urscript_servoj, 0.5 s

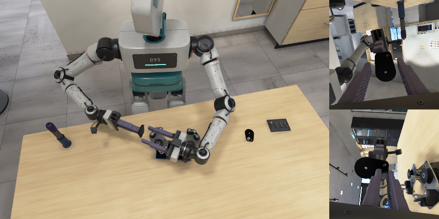R joints 2 61 -25 124 -37 23 -173, 421 -87 207, 43 90 0, -9 4 -100, 14. L joints 56 21 -55 65 -38 82 -87, 451 -46 223, -43 -90 0, 90 -43 0, 58. Torso joints 313. Base. Camera 892 23 1114, -54 1 -84, 4 100 -1
servoj([0.0409, 1.0575, -0.4332, 2.1694, -0.6477, 0.4066, -3.0268]) # right
rq_move(228) # right
servoj([0.9717, 0.3653, -0.9595, 1.1327, -0.6655, 1.4371, -1.5138]) # left
rq_move(140) # left
set_torso([0.313])
set_base([0.000, 0.000, 0.0000])

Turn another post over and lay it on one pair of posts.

rq_move(255) # right
servoj([0.9534, 0.3457, -0.9678, 1.1728, -0.6777, 1.3855, -1.4993]) # left
